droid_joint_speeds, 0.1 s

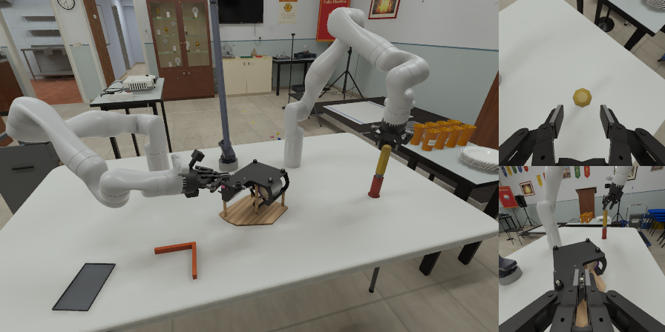R joints -39 71 -64 95 -18 60 107, 447 -94 984, -34 91 -24, 94 33 -9, 6. L joints -18 30 -9 85 28 85 47, 432 540 1015, -35 35 -87, 71 71 0, 55. Camera 1146 -180 1410, -85 22 -49, 25 97 -1

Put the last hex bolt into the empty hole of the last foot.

[0.13, 0.25, -0.13, 0.11, 0.01, -0.31, 0.31, 1.00, 0.00, 0.00, 0.00, 0.00, 0.00, 0.00, 0.00, 0.36]
